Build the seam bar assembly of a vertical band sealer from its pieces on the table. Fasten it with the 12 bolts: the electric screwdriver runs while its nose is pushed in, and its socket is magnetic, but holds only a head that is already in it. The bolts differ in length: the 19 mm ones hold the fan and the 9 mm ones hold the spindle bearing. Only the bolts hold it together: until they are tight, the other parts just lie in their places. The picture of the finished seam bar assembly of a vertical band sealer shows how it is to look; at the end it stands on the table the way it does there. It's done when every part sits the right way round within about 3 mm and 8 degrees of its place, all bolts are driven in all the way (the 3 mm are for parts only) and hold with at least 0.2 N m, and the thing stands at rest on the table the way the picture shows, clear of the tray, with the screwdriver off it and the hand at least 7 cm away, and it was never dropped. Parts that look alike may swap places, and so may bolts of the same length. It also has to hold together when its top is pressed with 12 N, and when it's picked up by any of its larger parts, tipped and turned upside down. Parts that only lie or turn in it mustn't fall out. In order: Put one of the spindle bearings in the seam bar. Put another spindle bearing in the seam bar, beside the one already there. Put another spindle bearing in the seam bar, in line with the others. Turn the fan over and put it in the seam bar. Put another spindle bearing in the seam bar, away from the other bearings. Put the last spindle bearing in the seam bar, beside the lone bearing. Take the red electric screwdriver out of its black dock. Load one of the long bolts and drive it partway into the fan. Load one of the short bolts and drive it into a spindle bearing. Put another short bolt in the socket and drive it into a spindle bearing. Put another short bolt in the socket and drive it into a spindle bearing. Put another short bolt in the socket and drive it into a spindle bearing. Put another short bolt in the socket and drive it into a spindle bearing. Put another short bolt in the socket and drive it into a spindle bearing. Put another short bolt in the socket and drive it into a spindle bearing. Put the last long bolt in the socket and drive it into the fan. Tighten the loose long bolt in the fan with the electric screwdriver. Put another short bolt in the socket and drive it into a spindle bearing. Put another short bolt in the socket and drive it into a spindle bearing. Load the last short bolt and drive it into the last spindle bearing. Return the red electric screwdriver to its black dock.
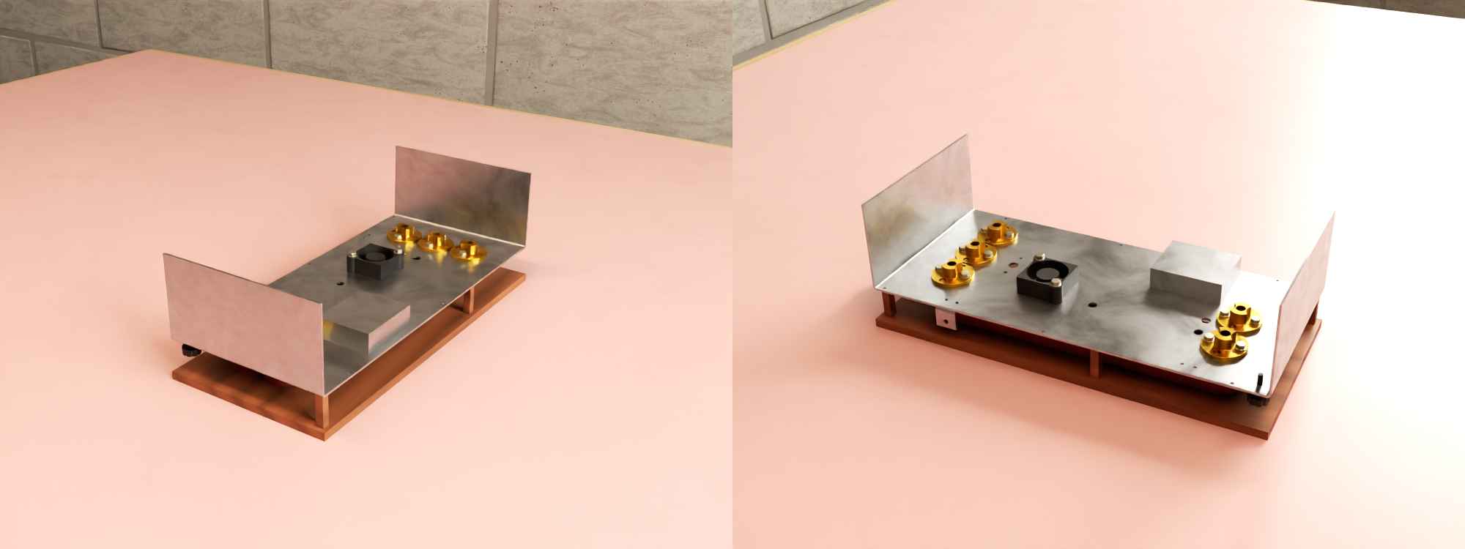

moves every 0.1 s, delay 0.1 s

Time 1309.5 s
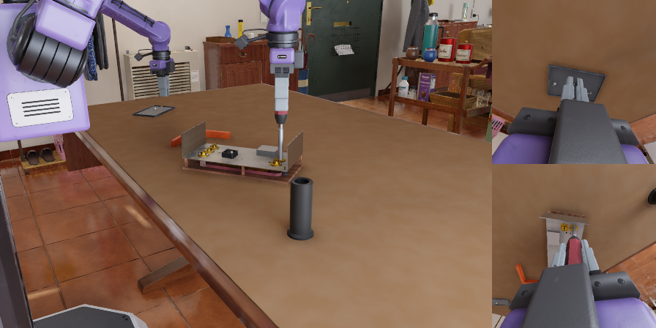C521 R519561489500600500494500400028e454463457 L421586656500600499465499406006e363492611

hold
hold
hold
hold
hold
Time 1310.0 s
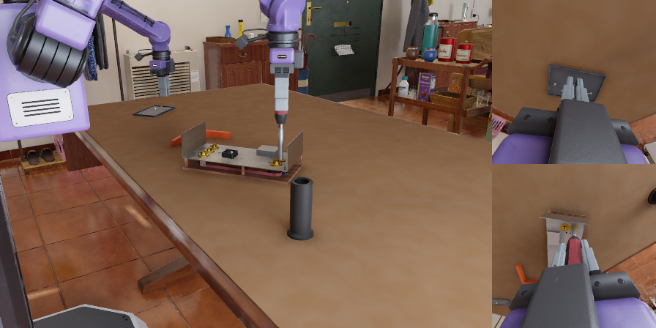C521 R519561489500600500494500400028e454463457 L422586656500600499465499406006e363491611

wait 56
L499500500500499500500
L499500500500496500500
L498501501500492500500
L496501502500485500500
L495502504500477500500
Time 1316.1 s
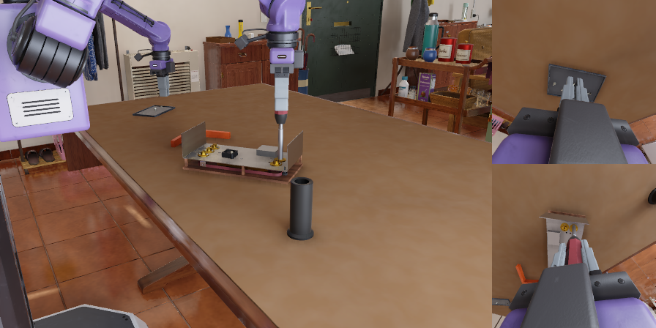C521 R519561489500600500494500400028e454463457 L421587656500600499470499405006e363491611

L494503505500470500500e504498498
L493504506500464499500
L492505506500461499500
L492504506500459499500
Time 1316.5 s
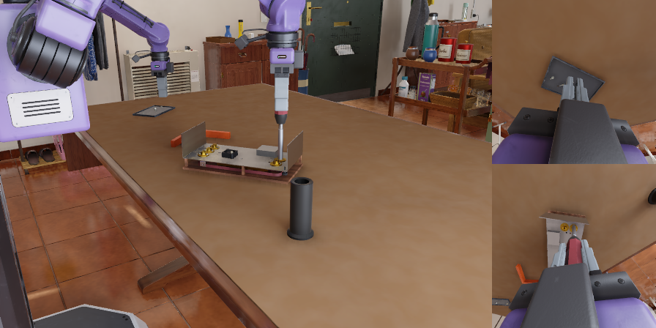C521 R519561489500600500494500400028e454463457 L419588658500600499503499400006e365490610

L492503506500459500500
L492504507500459500500
L492504507500460500500
L492505507501460499500
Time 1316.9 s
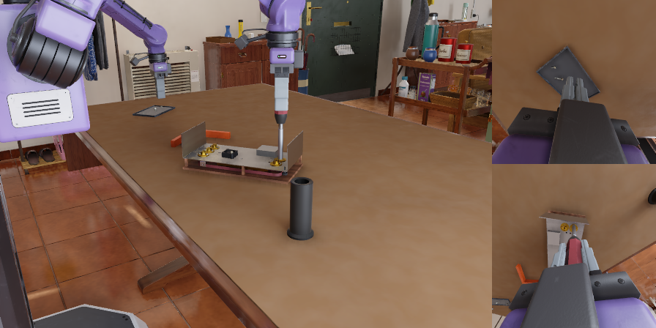C521 R519561489500600500494500400028e454463457 L417589660501600499548499412006e369488608

L492504507501460499500
L492504506501459499500
L492503506500459500500e510498497
L492503506500459500500
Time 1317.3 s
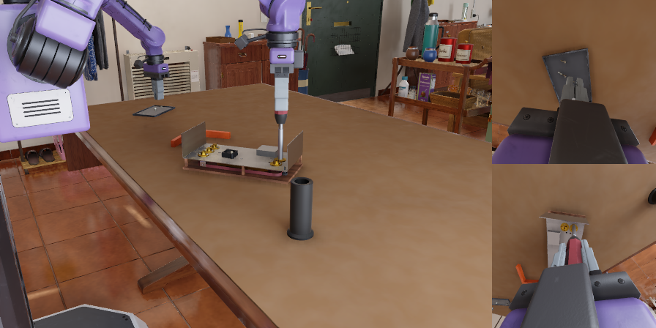C521 R519561489500600500494500400028e454463457 L414591662502600501582499443006e372487607

L491504507500459500500
L491504507501459500500
L492504507501459500500
L492503507501460500500
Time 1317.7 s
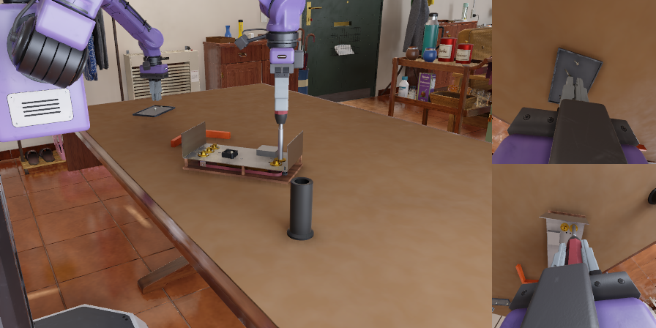C521 R519561489500600500494500400028e454463457 L412592664501600501599499486006e376487606

L492504506501460500500
L492504506501462500500
L494506505501466500500
L495507504500472500500
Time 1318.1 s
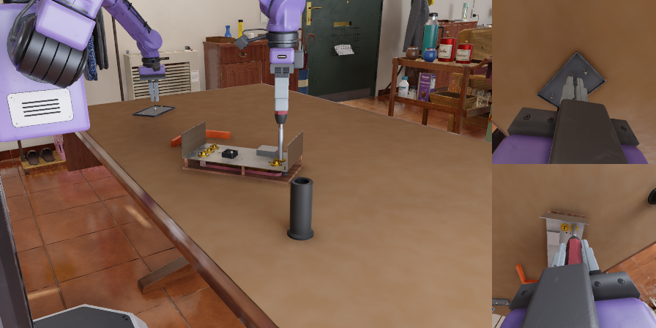C521 R519561489500600500494500400028e454463457 L410593666500600502595499531006e381488605

L496508502500480500500
L497509501500487500500
L498508501
L498507500
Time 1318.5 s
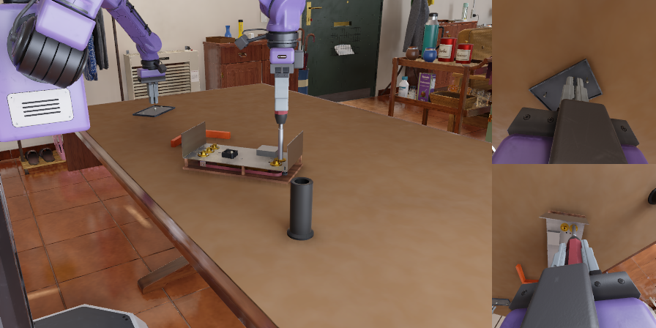C521 R519561489500600500494500400028e454463457 L409596667499600502586500552006e383490605

L499504500
hold
hold
hold
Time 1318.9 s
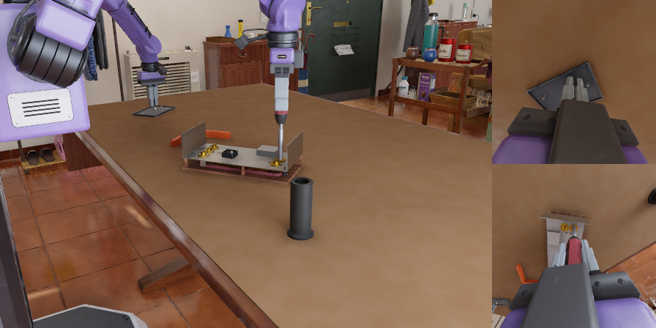C521 R519561489500600500494500400028e454463457 L408598667499600502585499553006e383490605

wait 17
L500502499500499500500
L499504499500498500500
L499506499
L499506499
L500506499
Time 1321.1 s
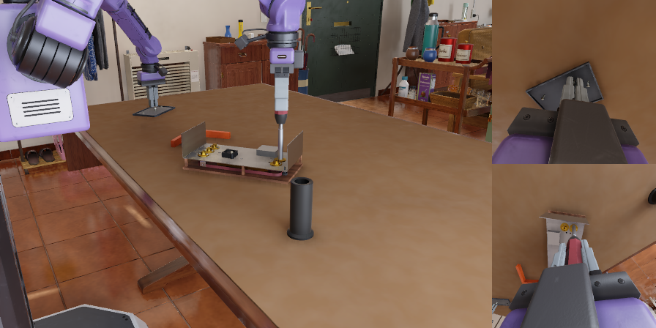C521 R519561489500600500494500400028e454463457 L408599667499600502584500554006e383491606

L500506499
L499505500
L499504500
L499503500
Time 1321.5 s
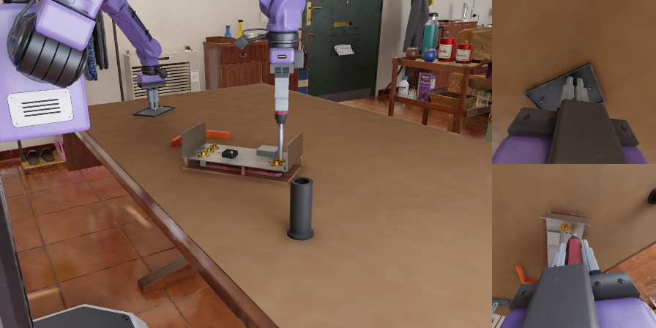C521 R519561489500600500494500400028e454463457 L408601666499600502584500554006e384492606

L500503500
L500500500
hold
hold
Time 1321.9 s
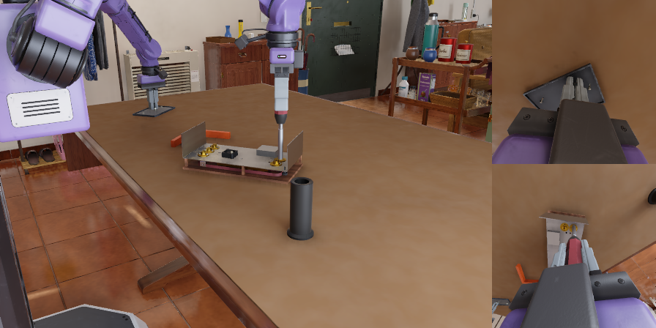C521 R519561489500600500494500400028e454463457 L408601666499600502584499554006e384492606

hold
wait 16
L499500500500500500504
L499500500500500500504
L499500500500500500492
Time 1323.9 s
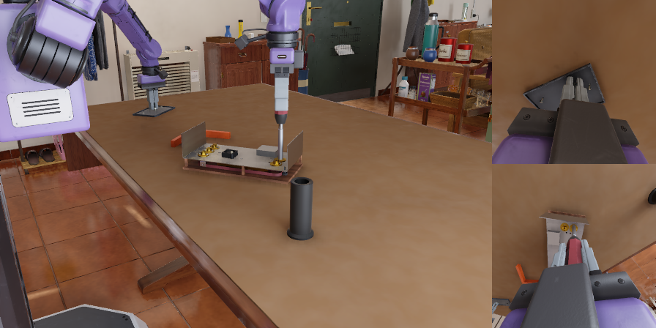C521 R519561489500600500494500400028e454463457 L408601666499600502584500554010e384492606

hold
hold
hold
hold
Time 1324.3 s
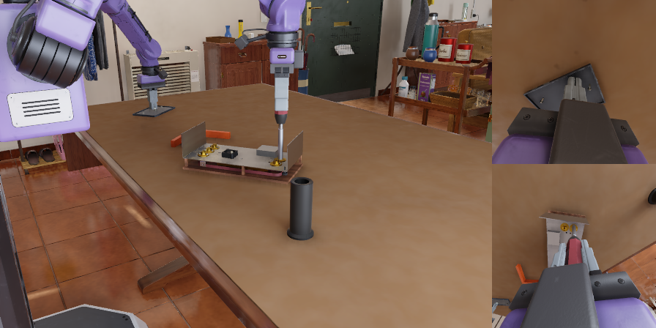C521 R519561489500600500494500400028e454463457 L408601666499600502584500554001e384492606

hold
hold
hold
hold
hold
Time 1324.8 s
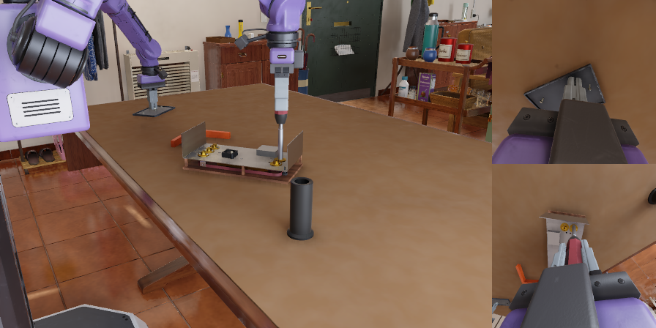C521 R519561489500600500494500400028e454463457 L408601666499600502584500554002e384492606

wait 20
R499498501 L500499500
R497497505500499500500 L500498500
R494494512500497500500 L500496500
R489490522500495500500 L500493500
R483485532500493500500 L502490499
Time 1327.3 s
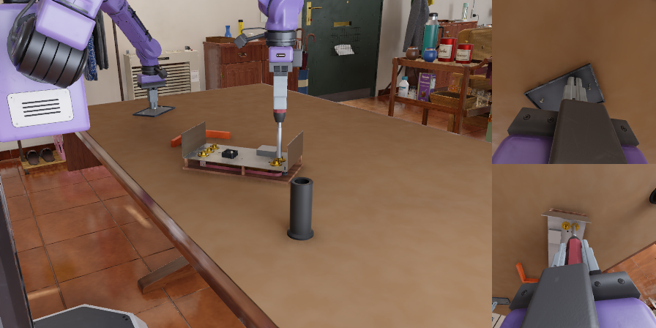C521 R518559492500600500497500400028e453462458 L408600666499600502584500554002e384491606

R478481541500491500500 L506488496499500499500
R474478548500489500500 L512487491496500498500
R472477553500488500500 L522489484493501496500
R471477555500488500500 L532490476490502494500
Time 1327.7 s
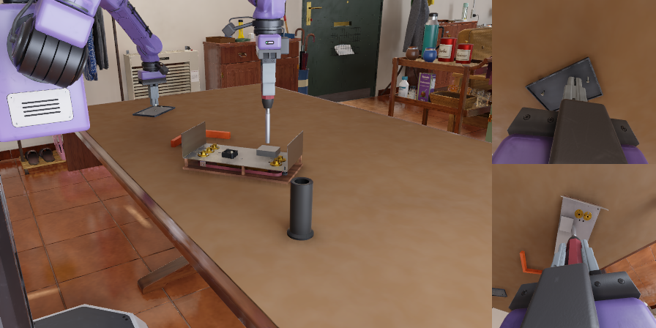C521 R510553507500600500508500400028e448461463 L411596664501600499584500554002e383489605

R470478556500488500500 L542493467488503492500
R471479555501488501500 L549494461486504491500
R473482551501489501500e496506515 L553495458484504490500
R478486544501490501500e503507511 L554495456483503490500
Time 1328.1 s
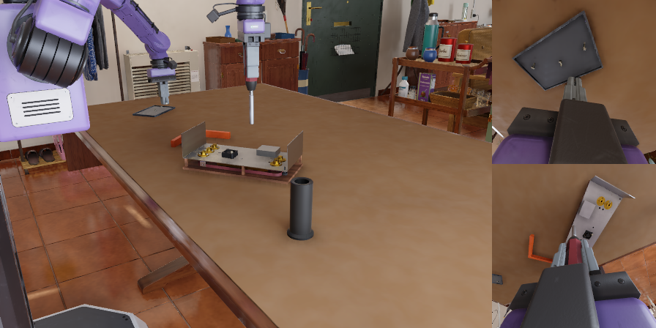C521 R501546525500600500522500402028e445463469 L426594653510598485586499551002e384490605

R483491534500493500500 L553495454482503490500
R489495524500495500500 L551495451482503491500
R493499513 L549494448483504490500
R497501505 L547494445483504490500
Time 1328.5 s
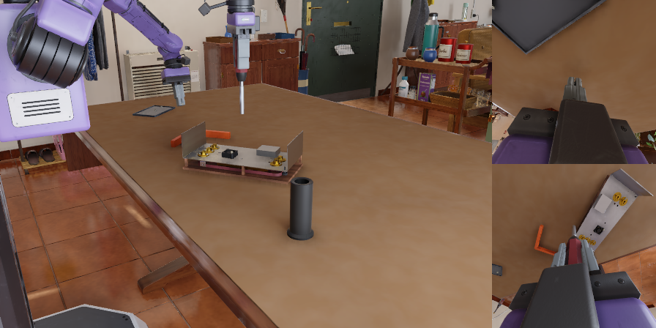C521 R496544534499600500528500404028e445465472 L443592637518592466588500547002e387493605

L547494444482504490500
L546495443482504491500
R500499500 L544495443482503491500
L542495442482503492500
